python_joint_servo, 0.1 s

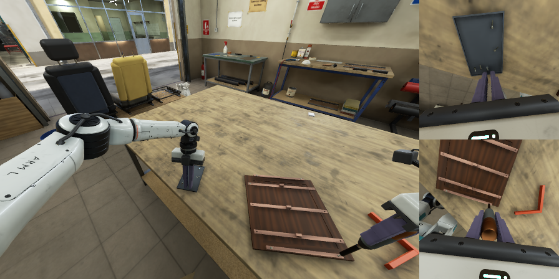R joints 99 82 -96 125 -87 92 29, 347 -355 942, 0 1 -100, 25 -97 0, 30. L joints 85 21 -112 60 -69 83 36, 489 180 790, -34 -1 -94, 4 -100 0, 10. Torso joints 355. Base. Camera 155 17 1336, 77 15 -62, 20 -98 0
right.servo_j([1.736, 1.433, -1.669, 2.181, -1.514, 1.607, 0.499])
right.gripper.move(0.030)
left.servo_j([1.488, 0.373, -1.959, 1.042, -1.199, 1.445, 0.630])
left.gripper.move(0.010)
torso.move(0.355)
base.move(0.000, 0.000, 0.000)

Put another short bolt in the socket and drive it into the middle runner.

right.servo_j([1.731, 1.434, -1.672, 2.185, -1.518, 1.601, 0.501])
right.gripper.move(0.000)
left.servo_j([1.474, 0.360, -1.963, 1.024, -1.209, 1.442, 0.594])
